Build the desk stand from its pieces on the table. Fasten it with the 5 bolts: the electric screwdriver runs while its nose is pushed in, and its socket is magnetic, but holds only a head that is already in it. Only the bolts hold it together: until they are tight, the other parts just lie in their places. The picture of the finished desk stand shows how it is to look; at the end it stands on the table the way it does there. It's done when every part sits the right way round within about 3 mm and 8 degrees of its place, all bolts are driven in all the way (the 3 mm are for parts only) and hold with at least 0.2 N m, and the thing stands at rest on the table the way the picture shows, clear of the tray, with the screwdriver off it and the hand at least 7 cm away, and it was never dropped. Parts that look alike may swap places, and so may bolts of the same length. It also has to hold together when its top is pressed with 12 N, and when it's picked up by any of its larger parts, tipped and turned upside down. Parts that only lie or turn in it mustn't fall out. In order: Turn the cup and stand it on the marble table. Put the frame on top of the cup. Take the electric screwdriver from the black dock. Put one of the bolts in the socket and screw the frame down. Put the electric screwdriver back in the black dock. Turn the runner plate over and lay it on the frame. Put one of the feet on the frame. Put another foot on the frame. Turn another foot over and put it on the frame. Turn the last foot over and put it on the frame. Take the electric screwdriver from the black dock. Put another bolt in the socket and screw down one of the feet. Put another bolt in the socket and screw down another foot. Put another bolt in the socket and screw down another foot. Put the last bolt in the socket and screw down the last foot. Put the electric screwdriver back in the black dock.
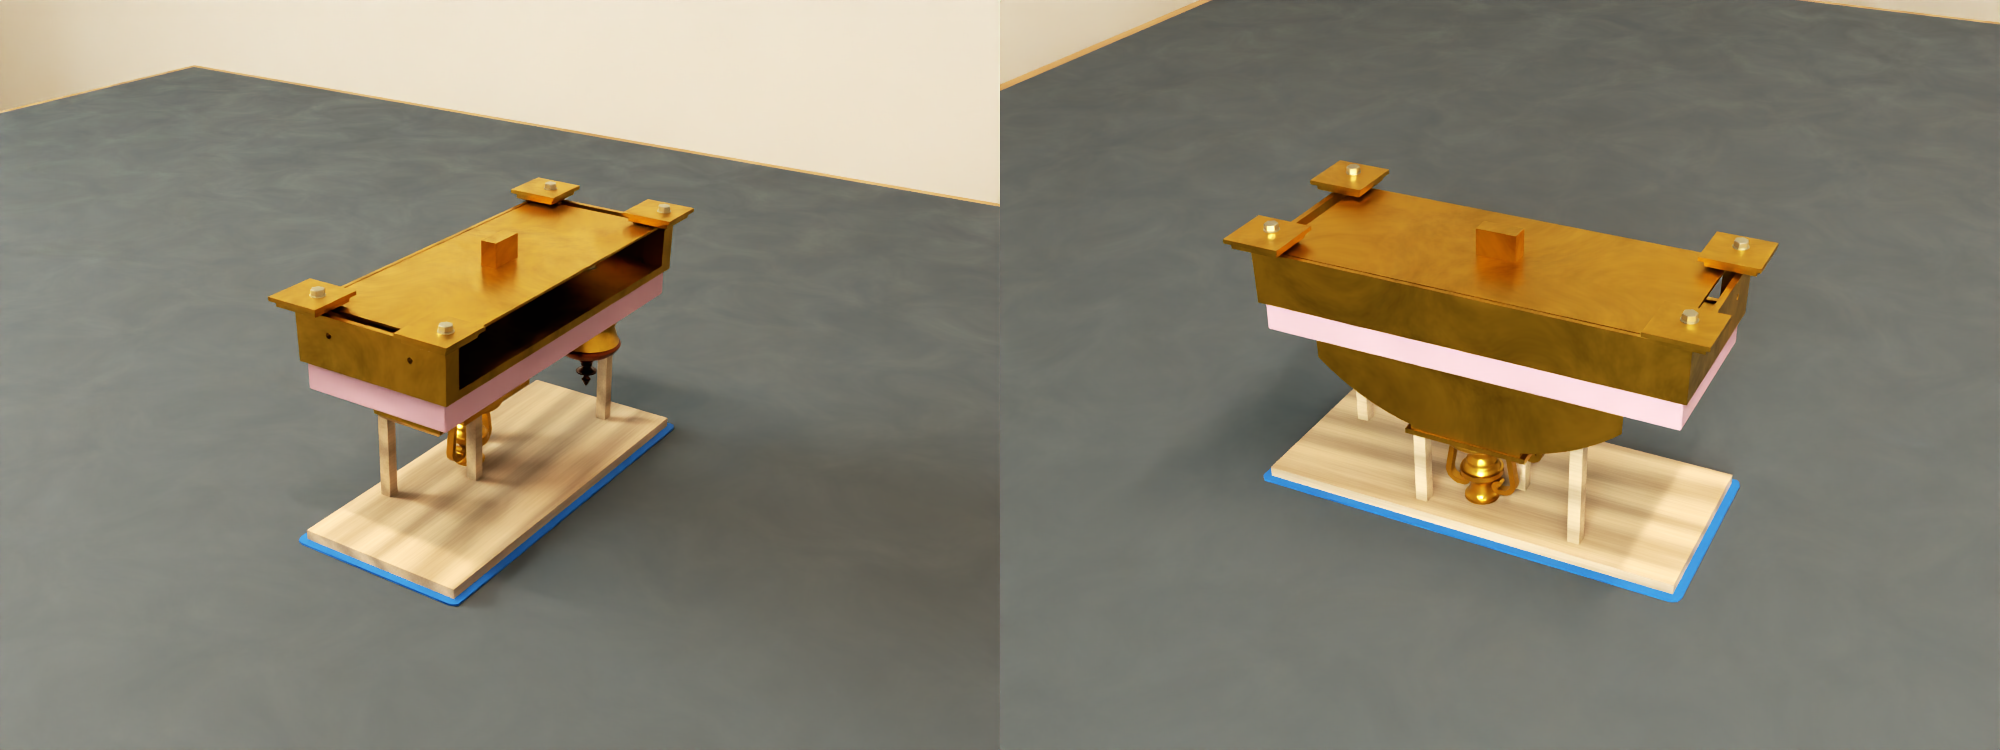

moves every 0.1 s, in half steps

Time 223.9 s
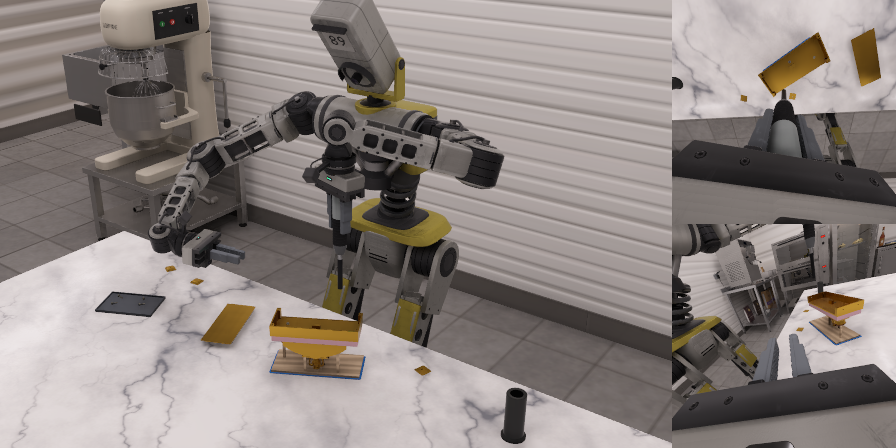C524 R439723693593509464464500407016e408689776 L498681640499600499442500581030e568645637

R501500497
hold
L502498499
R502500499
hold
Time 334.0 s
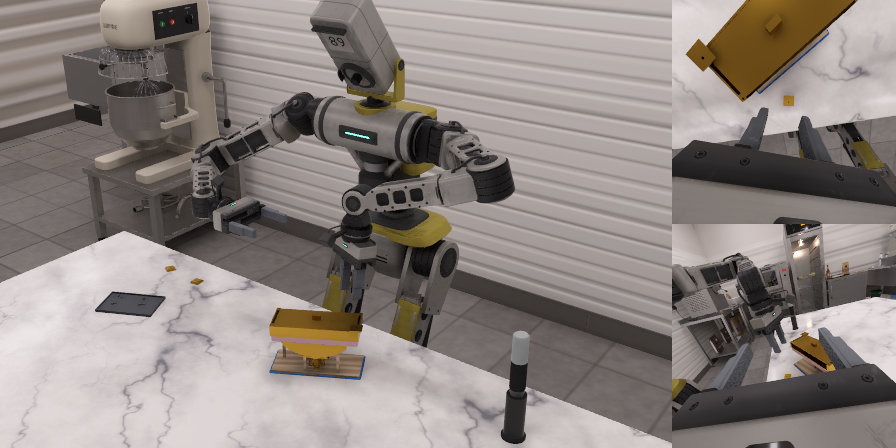C524 R458695678578500437437500422092e410693785 L503730655490599491449503586044e574653636

L499594518499470507500
L500584515500476506500
L500568511500482504500e485536500
Re500498500 L500548504499490503500
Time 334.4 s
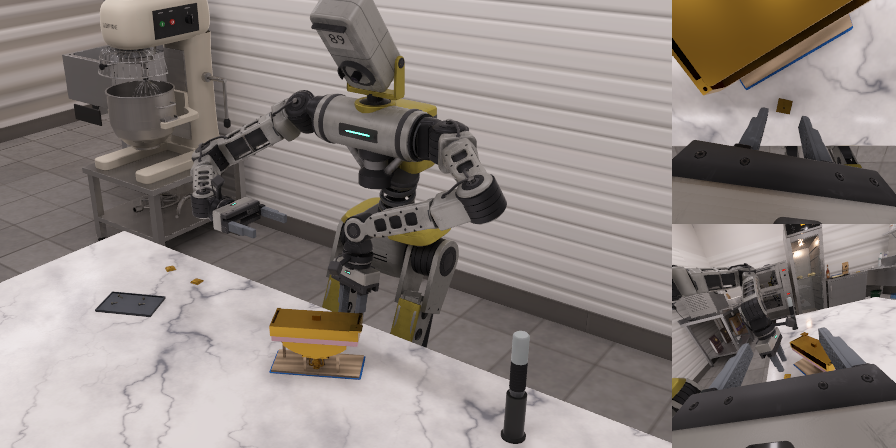C524 R458695678578500437437500422092e410692785 L503746659488599489436501577044e570663636

L499532503e491514499
L500518500
L498504501
L501504502
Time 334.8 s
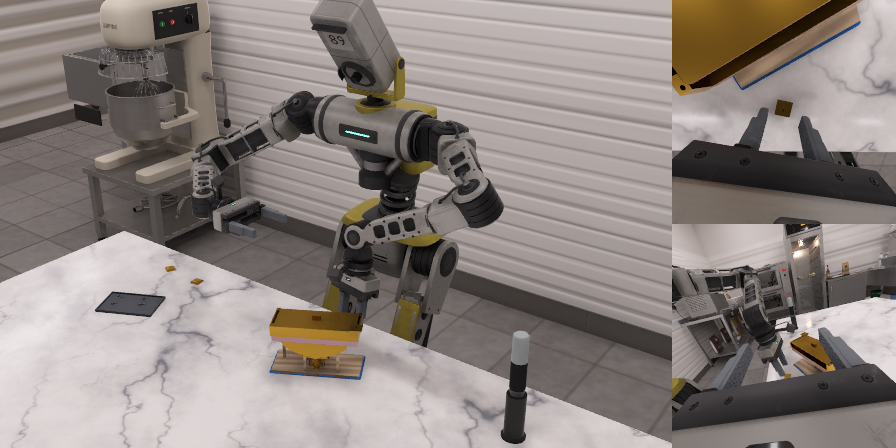C524 R458695678578500437437500422092e410693785 L503750659487599488435501576044e568665636

L500502500
hold
hold
L500500500
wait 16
L500504500
L497514499
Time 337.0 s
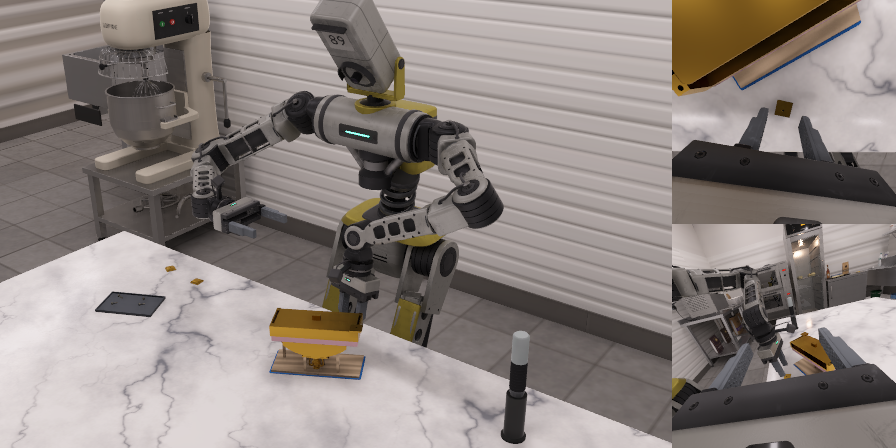C524 R458695678578500437437500422092e410693785 L503750659487599488435501576044e568665636

L497524499501500502500
L499532498
L501532497
L500526500
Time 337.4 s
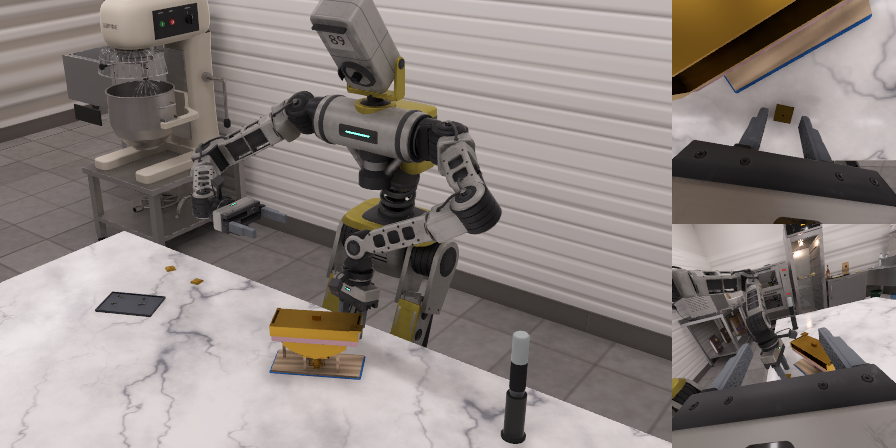C524 R458695678578500437437500422092e410693785 L502756658487598489435500576044e567669636

L500518500
L501510502
L501506502
hold
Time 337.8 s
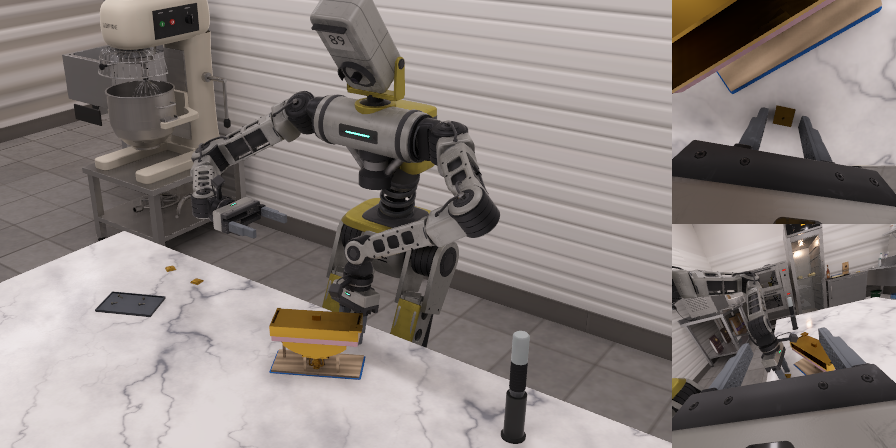C524 R458695678578500437437500422092e410693785 L502759659487598489435500576044e566670636

L500502500
L499500498500500500460
L500500500500500500460
L500500500500500500471
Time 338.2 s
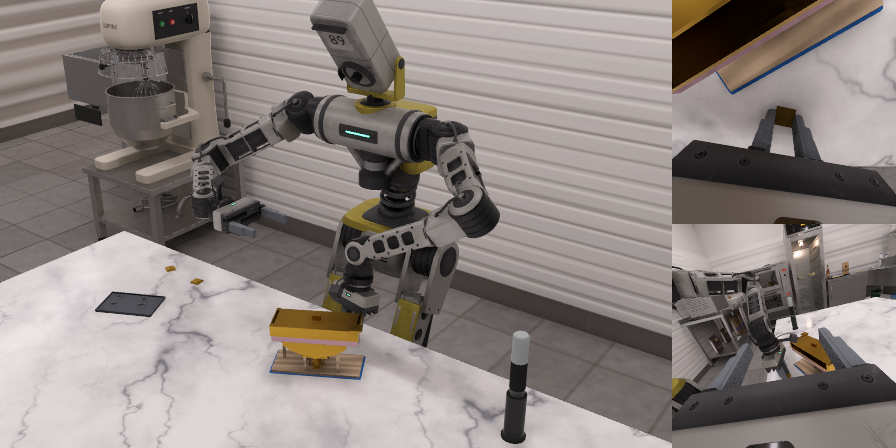C524 R458695678578500437437500422092e410693785 L502759659487598489435500576025e566671636

hold
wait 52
L500498500
L500488500
L500474500
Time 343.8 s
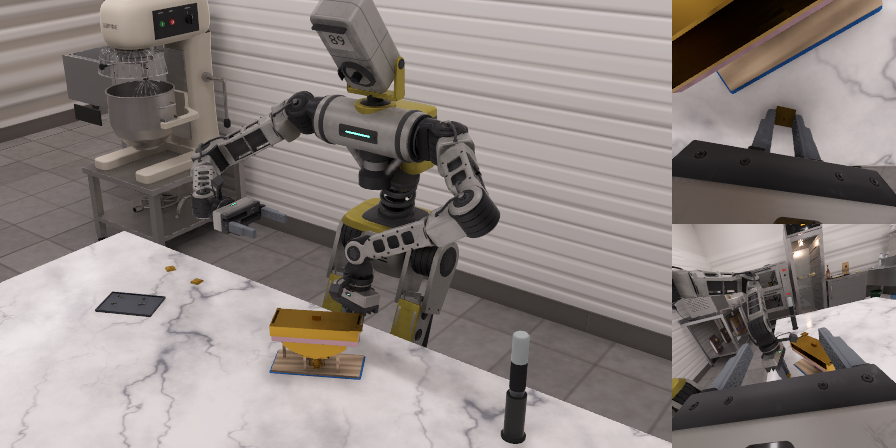C524 R458695678578500437437500422092e410693785 L502758659487598489435500576025e567670636

L501456502e507472497
L503444501
L500438500
L500438500
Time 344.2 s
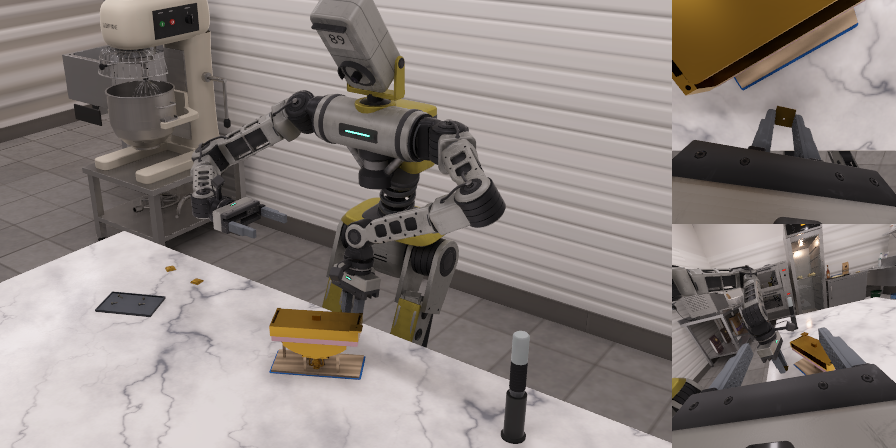C524 R458695678578500437437500422092e410692785 L503749659487598489435500576025e569664636

L500436500500498500500
L501436497500496500500e513464501
Re500504500 L503438492502490499500
L504442483502480499500e516470502
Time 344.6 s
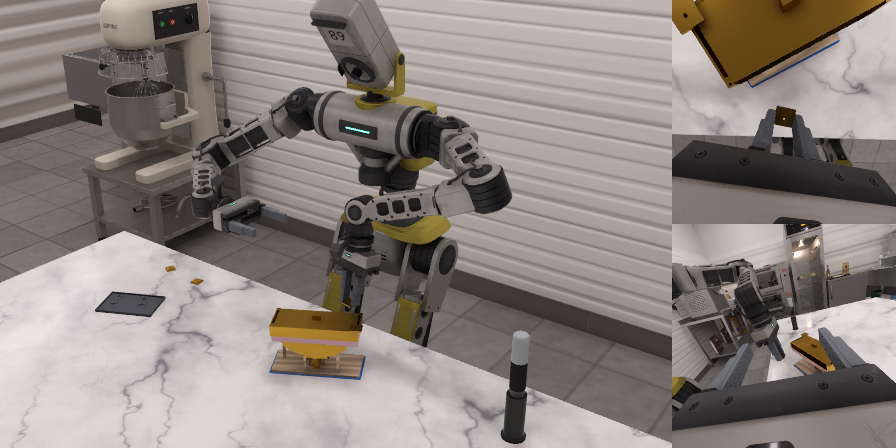C524 R458695678578500437437500422092e410692785 L503733658487598488432500574025e573657636

Re496508501 L509450473501466497500
L512454461499454498500e517474504
L517472457500446500500
L514480454500444500500
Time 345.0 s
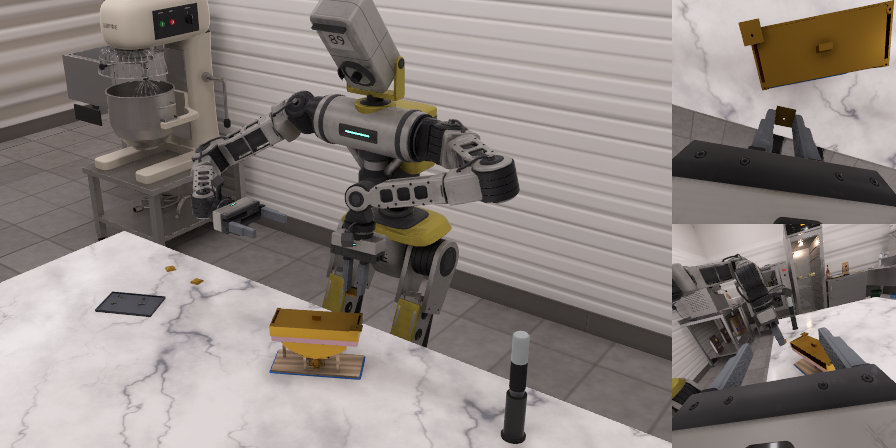C524 R458695678578500437437500422092e410692785 L505724650491599485413500549025e577653637

L515492457500448500500
L512496465498456501500
L508504477497470499500
L506510487499484498500
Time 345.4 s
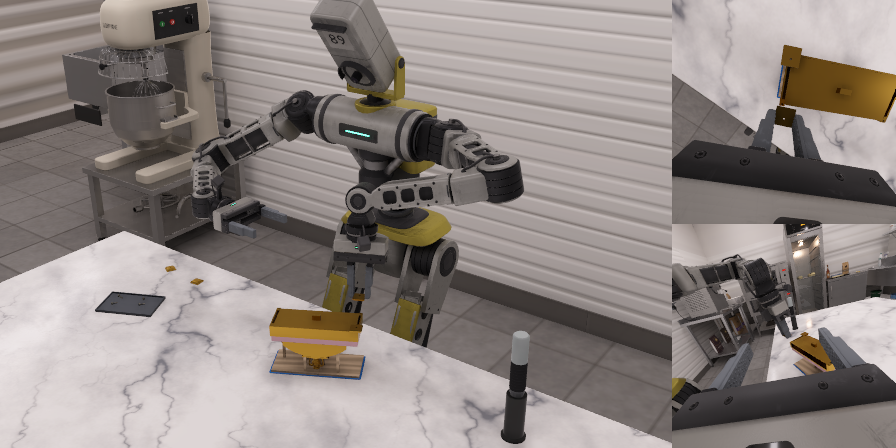C524 R458695678578500437437500422092e410693785 L508723643497598483402500518025e579653637

L504512494500494500500
L501510497
hold
L500504500
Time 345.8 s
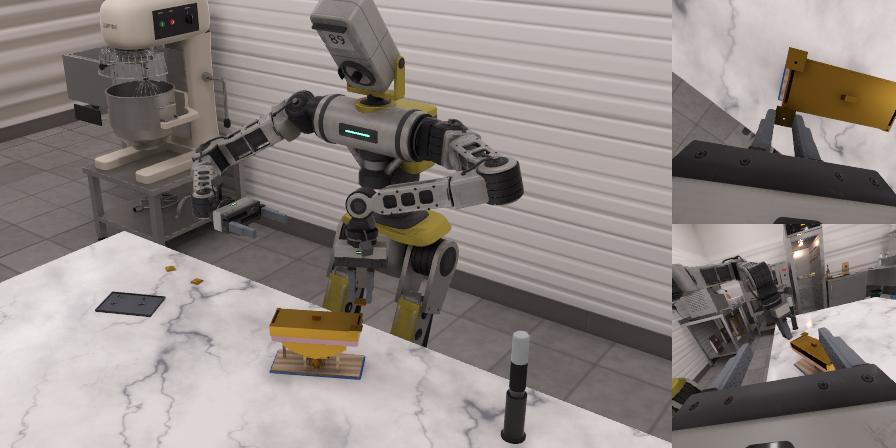C524 R458695678578500437437500422092e410693785 L508725642497598483401500515025e579654637

L500502500
hold
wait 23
L499502498
L500510494499498498500
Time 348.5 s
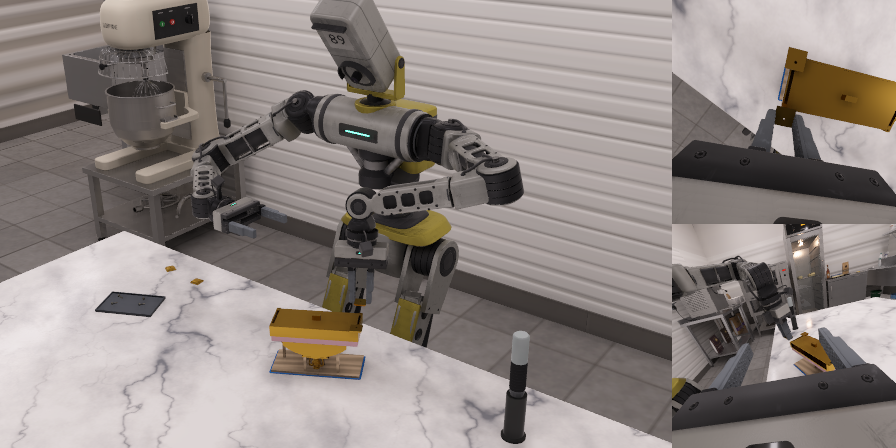C524 R458695678578500437437500422092e410693785 L508725642497598483401500516025e579654637

L498518490
L499520492
L500518496
L501512497499500498500
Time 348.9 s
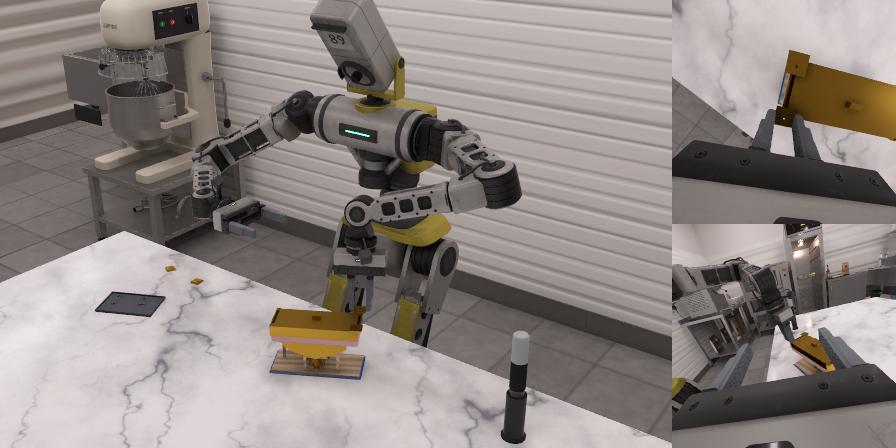C524 R458695678578500437437500422092e410693785 L508729640498598483401501515025e578656637

L500508500
Le496494500
hold
hold
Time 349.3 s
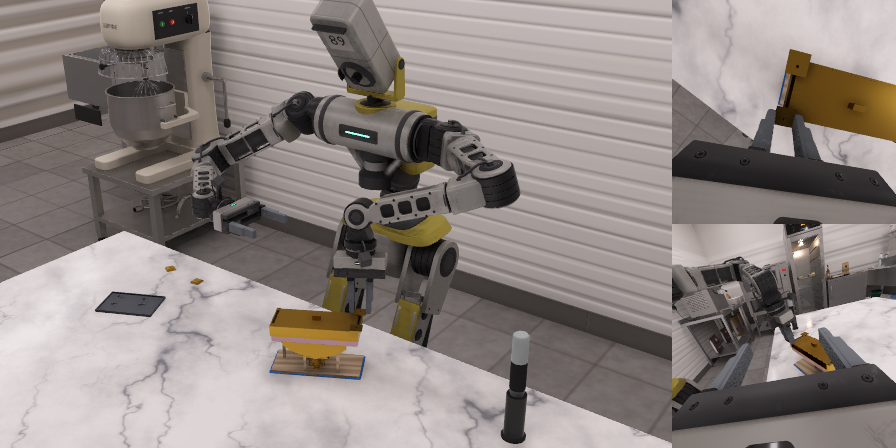C524 R458696678578500437437500422092e410693785 L508730640499598482401502515025e577655637

hold
hold
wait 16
L499500498
hold
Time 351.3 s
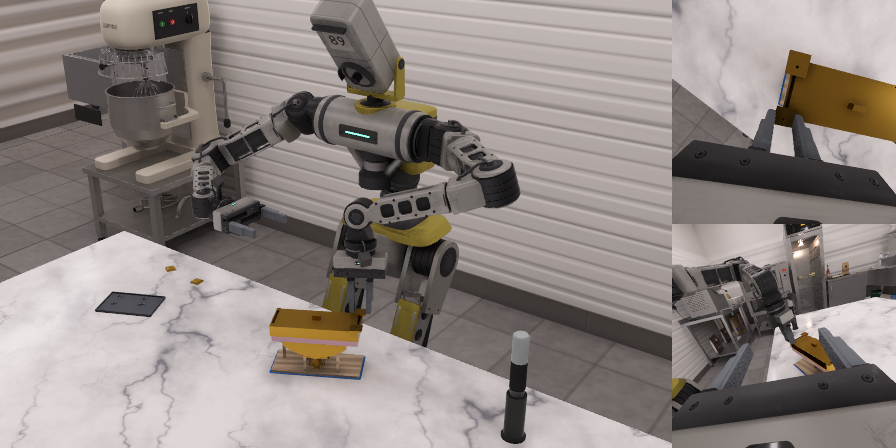C524 R458695678578500437437500422092e410693785 L508730640499598482401502515025e577655637

L499500498
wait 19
L503500501
hold
hold
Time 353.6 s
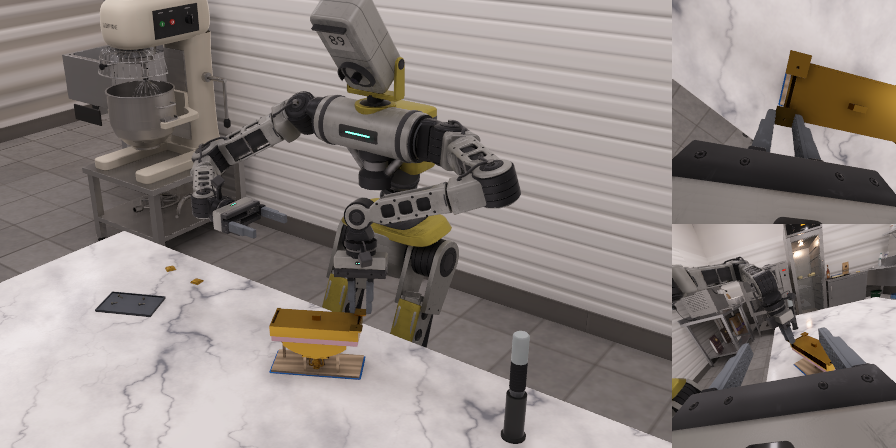C524 R458695678578500437437500422092e410693785 L508730640499598482401502515025e577655637

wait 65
L500500500500500500517
hold
hold
hold
R499502503501500502460 L500498500
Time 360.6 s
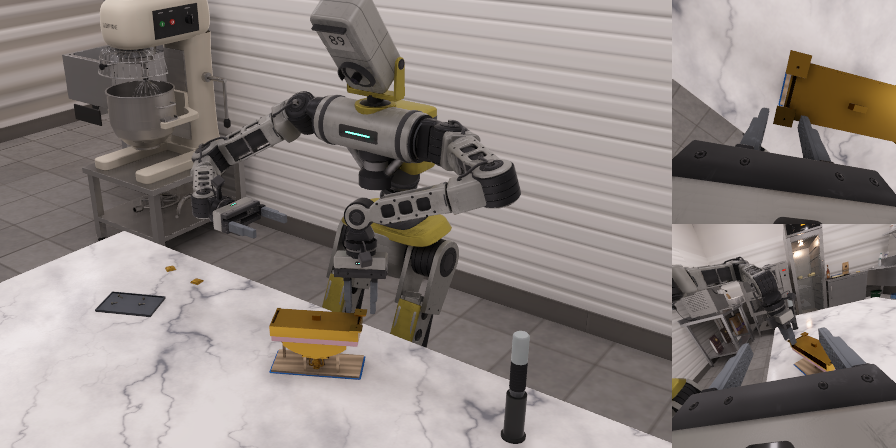C524 R458695678578500437437500422092e410693785 L508730640499598482401502515042e577655637

R490510508505500507460 L500488500
R481520518508500514460 L498476501
R468534532514500524482 L498464501
R457548543522500532500 L501458502
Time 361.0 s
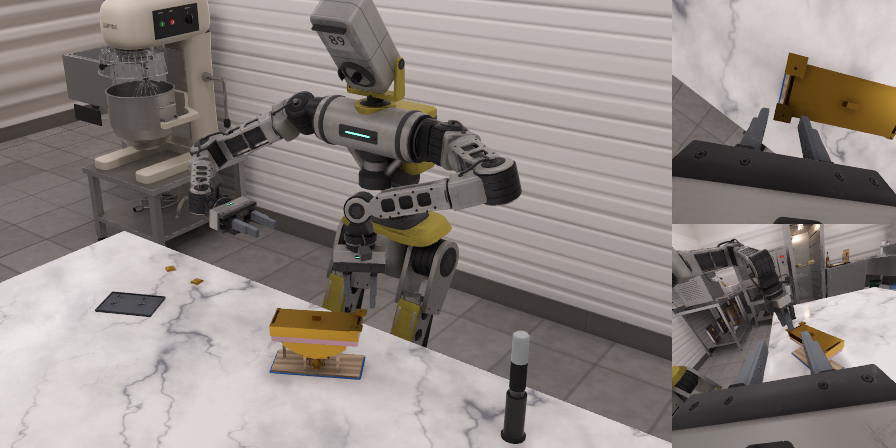C524 R455700682577512438437498422044e408688789 L508726640499598482401502515042e578654637

R446556554526498539500 L500464500
R443560562528498543500 L500478500
R437562564531498544500 L500486500
R435562565531496546500 L500492500
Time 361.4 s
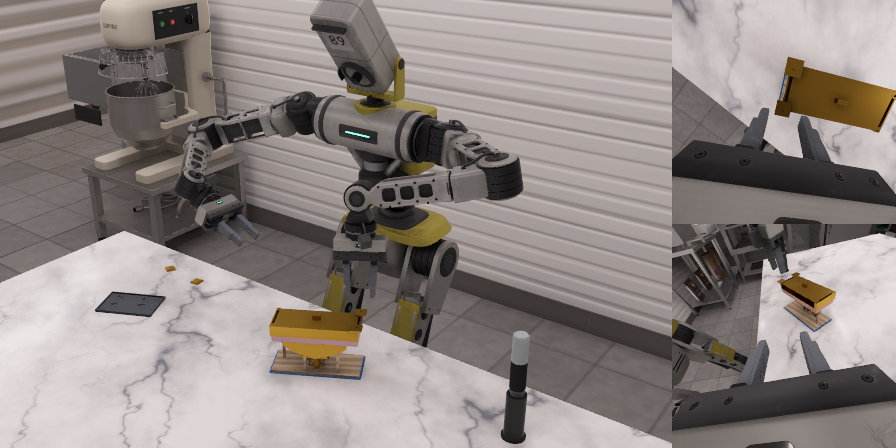C524 R442713695568547444439496421044e406677797 L508720640499598482401501515042e579652637

R434560565531496546500 L502496499
R430560567531496544500 L502498499
R430558567531496544500
R430556567531496544500
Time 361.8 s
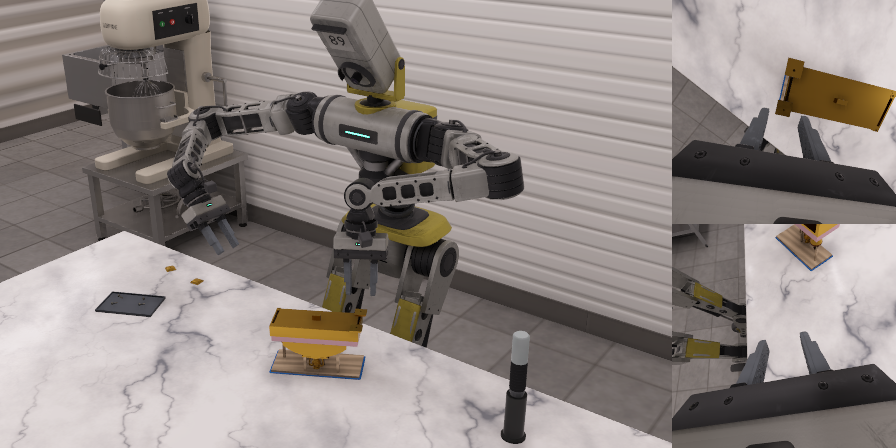C524 R427726710549578461443494418044e406672802 L509719640499598482401502515042e579651638

R432556568532494543500
R432556568532494543500e500486504
R434556567532494543500
R435552565532494541500
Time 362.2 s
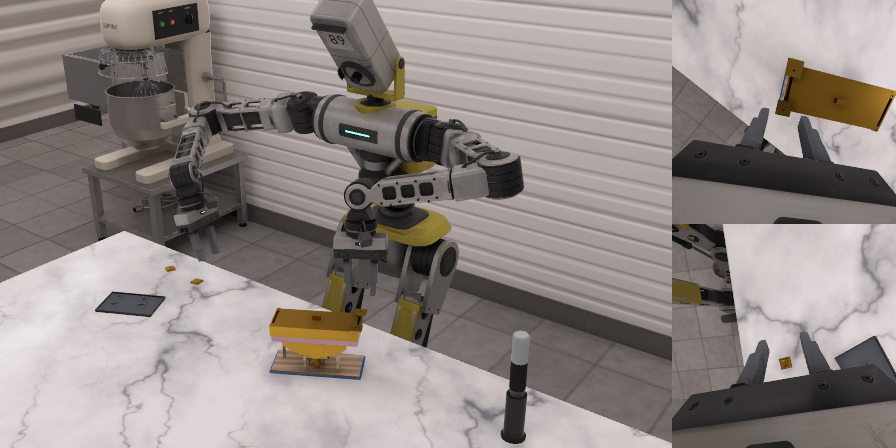C524 R412738724521596483448497415044e406669804 L509719640499598482401502515042e579651638

R442548555528496536500
R455544544522496528500
R476538525513498516500
R491530510
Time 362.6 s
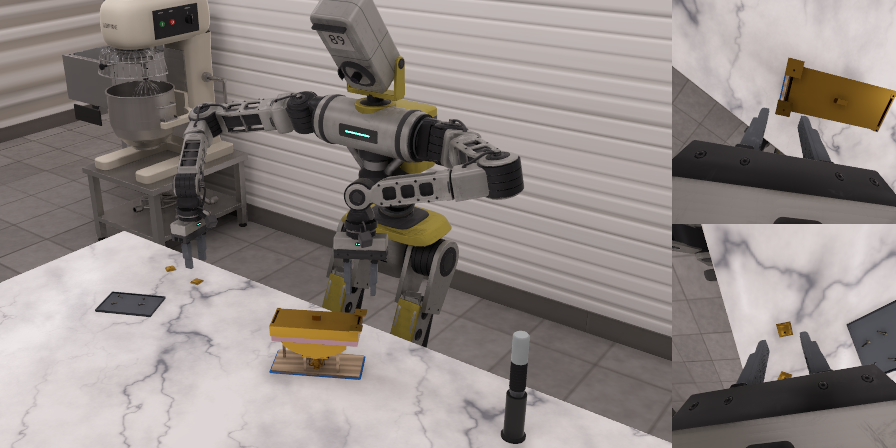C524 R403747734501600499451500413044e406671803 L509719640499598482401502515042e579651638

R496520501501500502500
R500512500
hold
R500502500
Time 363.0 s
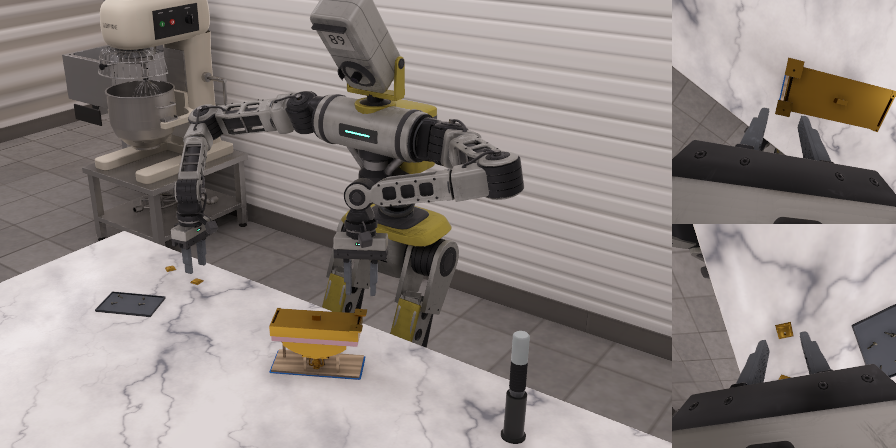C524 R402750734500600500451500413044e406672802 L509719640499598482401502515042e579651638

hold
hold
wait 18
R500510500
R500522500
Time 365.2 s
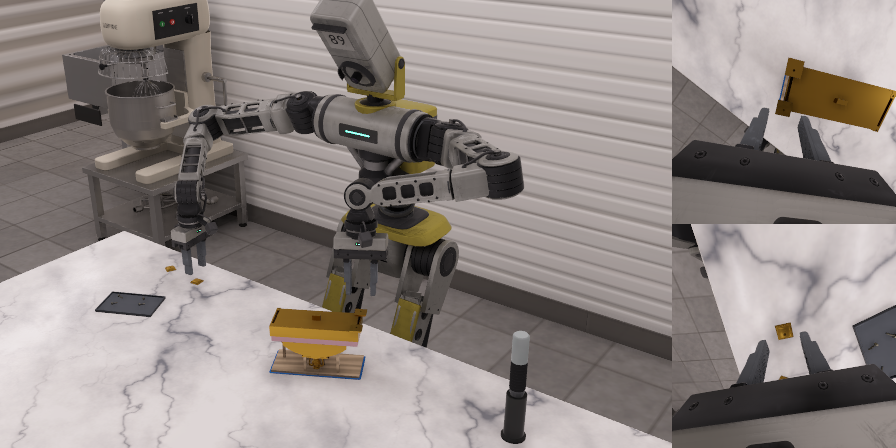C524 R402752734501600500451500413044e406672802 L509719640499598482401502515042e579651638

R502530499
R501532497
R500530500501500502500
R498524501
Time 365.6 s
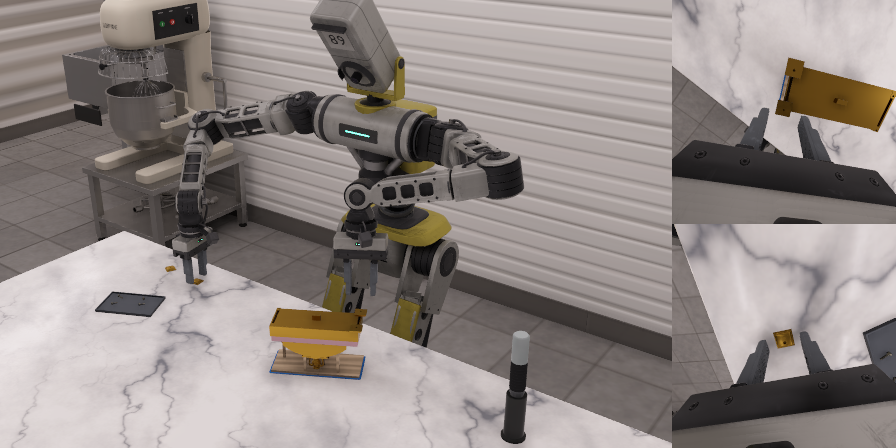C524 R402759734500600500451500413044e406675800 L509719640499598482401502515042e579651638

R500514500
R499508498
R499506498
R500504500
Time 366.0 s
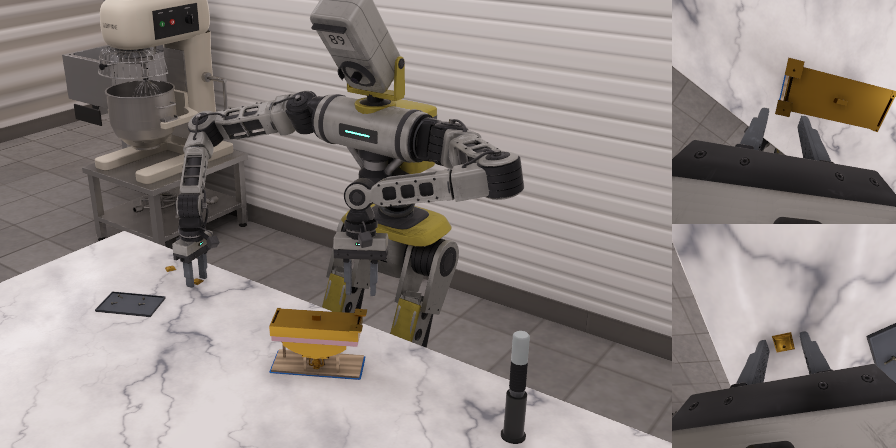C524 R402760734500600500451500413044e406676800 L509719640499598482401502515042e579651638

hold
R501502502500500500460
R501502502500500500460
R501502502500500500460
R497502499500500500490
R497502499500500500490
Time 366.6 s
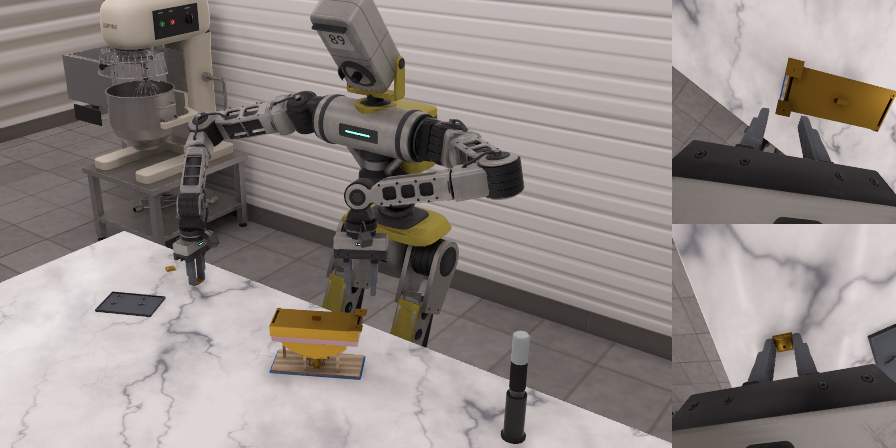C524 R402760734500600500451500413025e406676800 L509719640499598482401502515042e579651638

R497502499500500500490
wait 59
R497500499 L498500501503500501505
R497490499 L494498502503506503500
R499476498 L491498506507514506500
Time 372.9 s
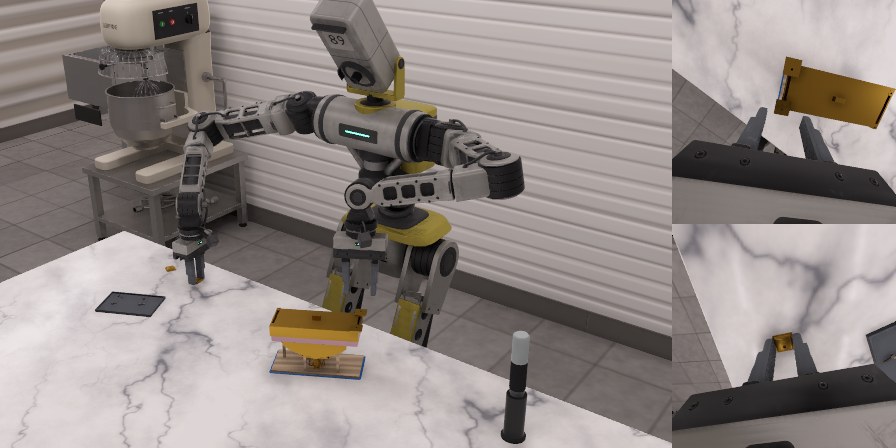C524 R402759734500600500451500413025e406675800 L508719640497599484402500518047e579651638

R506456493497504497500 L484496513512526513497
R512442487494512491500 L477492518514538518500
R527440472488524481500 L470488521516546524500
R544448459484536472500 L466486522516550530500
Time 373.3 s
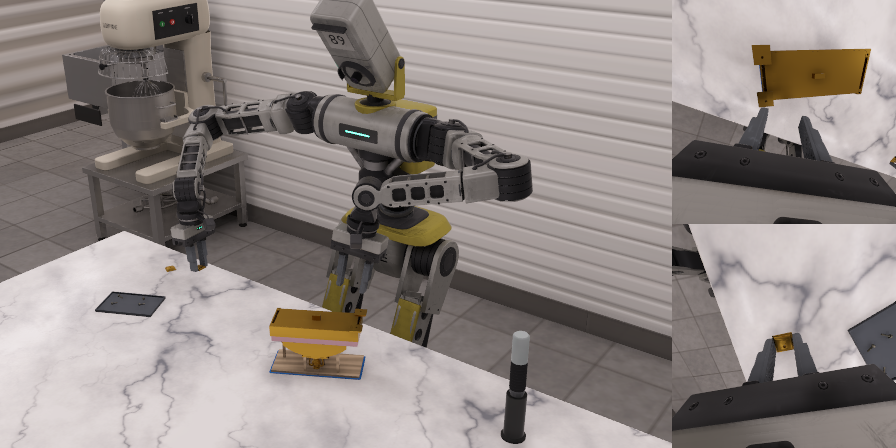C524 R407747730509599493440500420025e406672802 L502717644480598499412482545044e584653639

R551454449481542464500 L466486522513552533500
R555454448482544460500 L468486523512552534500
R555456448485544457500 L468486523509550538500
R553456449487544456500e497496499 L468484523506548541500
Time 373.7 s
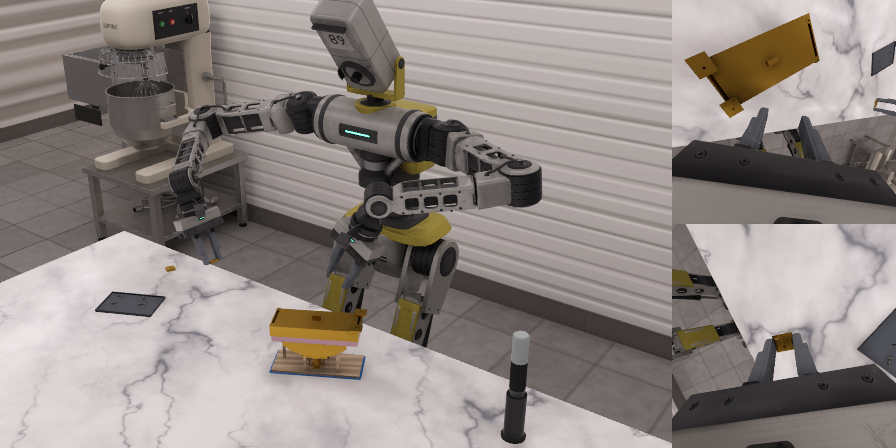C524 R418737718533591474419514443025e406672803 L495714650458589518443458571044e590657641

R555454448490542454500 L468482523504546542500e517512506
R555450448491538452500e500504494 L468480523502546542500
R555450448495536450500 L468480523499544546500
R555452448498534447500 L471484525498540548500
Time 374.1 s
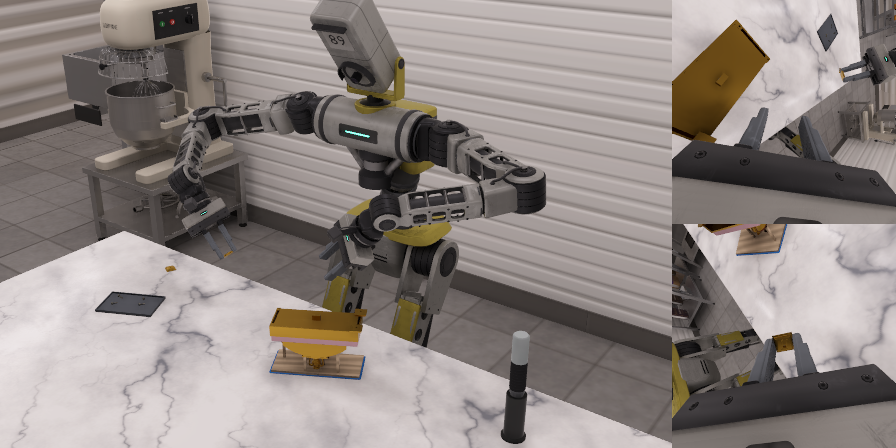C524 R430727707553573458416542467025e406672801 L488710655440571536485446583044e593661642

R554448446498532447500 L470480521495538552500
R551450449500530446500 L470480523493536552500
R549448450503526443500 L470480523491532553500
R549448450505524442500 L472478522490530556500
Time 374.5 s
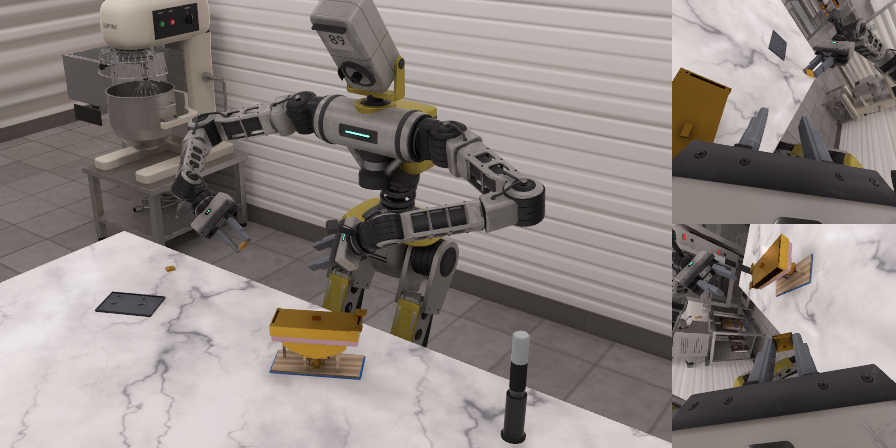C524 R441715696569548446435575485025e406676798 L482705660428548550527452584044e593668642

R549450450505520442500 L471478520488526556500
R550448452507518441500 L472480522489524558500
R548450453508514439500 L474480521489520558500
R548450453508510439500 L473478519487516559500
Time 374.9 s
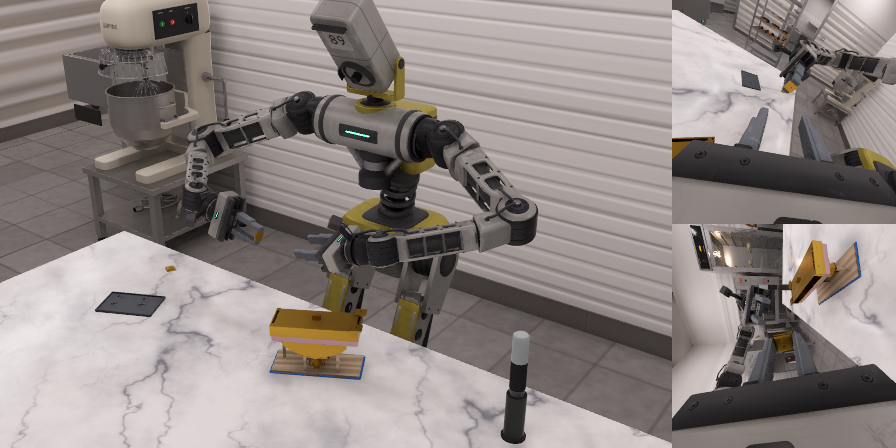C524 R451706687576522439468595494025e406683791 L477701664423523559554474580044e590679643

R549456455507506448500 L470480523487512555500
R546462458507504458500e508528460 L467484526491508547500e471550507
R536478466505502474500 L473490524495504530500
R526492474500500489500 L478496520
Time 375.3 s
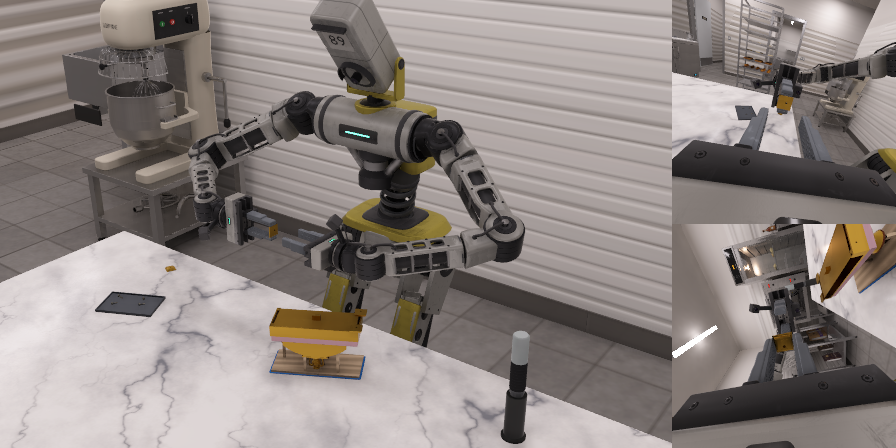C524 R460698677578501437499600500025e408689783 L471698669423501563563499577044e584689645

R517498484 L484498515499500503500
R510500492500500500500 L491498510
hold
R502500499 L499500503
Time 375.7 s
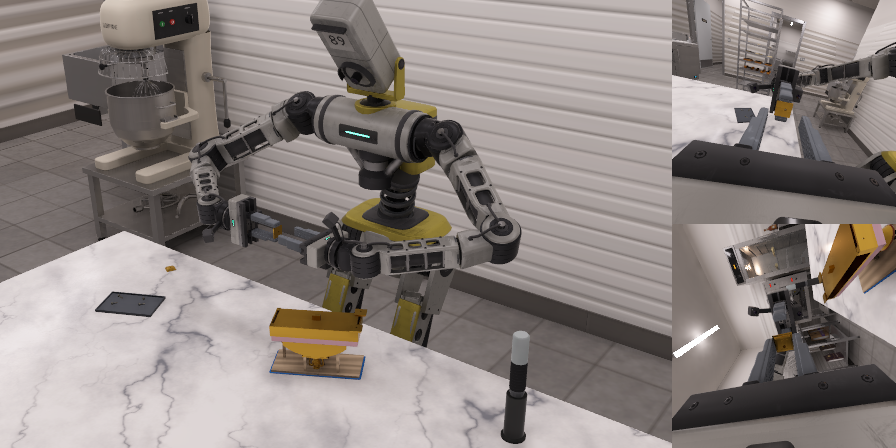C524 R463698675578500437500600500025e409690781 L468698671423501563563500577044e582690645

hold
hold
hold
hold
R499500498
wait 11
L498500501
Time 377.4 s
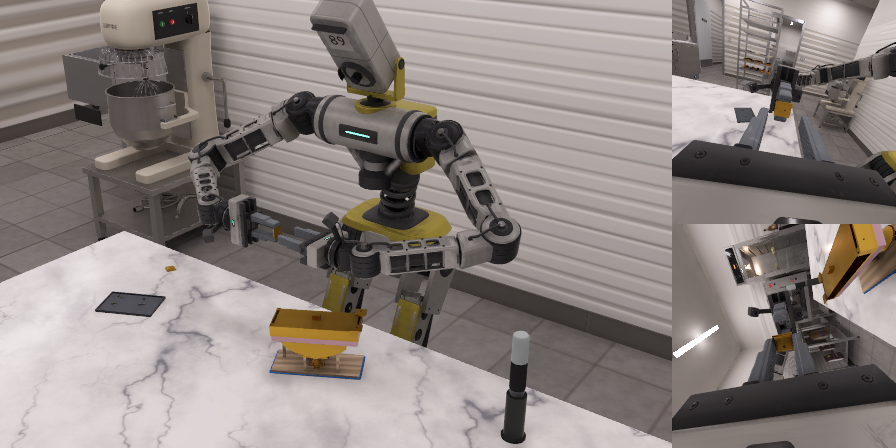C524 R463698675578500437500600500025e409691780 L468698671423501563563500577044e582690645

L488500507
L478500515
L475500519
L477500518503500501500
